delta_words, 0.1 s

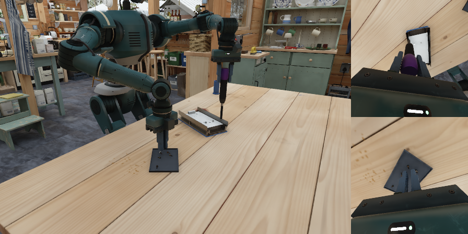R -46 397 742, 0 100 0, 69 0 72, 9. L 205 206 976, 0 100 0, -100 0 -7, 35. Base. Camera 436, 0 36 93, 100 0 0

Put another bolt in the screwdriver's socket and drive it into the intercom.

R down 2 tipaway 0 open 1 L up 1 close 35 B500500500
